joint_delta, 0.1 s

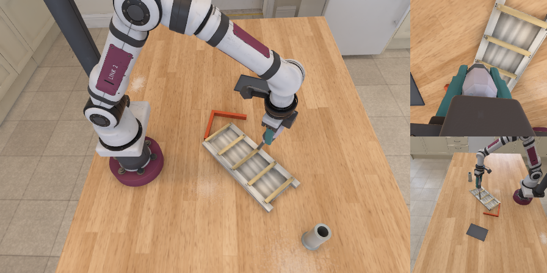R joints 4 27 100 -4 58 8, 421 4 920, 7 15 -99, -57 -81 -16, 33. Camera 282 -392 1489, -7 57 -82, 100 3 -6

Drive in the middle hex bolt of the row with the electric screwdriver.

R541533459528557422490
